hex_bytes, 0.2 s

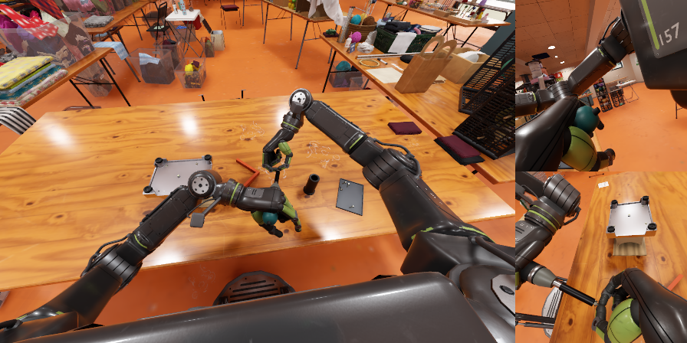R 69 436 337, 21 70 -68, -95 31 3, 0, tips 19 41 105, 20 54 106, 6 45 63, -10 43 56, -22 42 51. L 70 405 141, 58 71 -40, -79 62 -5, 20, tips 15 -22 124, 15 -71 125, 6 -44 74, -10 -37 71, -22 -33 68. Base. Head -8 52. Camera 612, 0 79 62, 100 0 0

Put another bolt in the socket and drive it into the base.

807804803800800800FFF800800800800800800800800800800800800800800800800800800800800800CA3800800800800800800800800800800800800800800800800800800800800
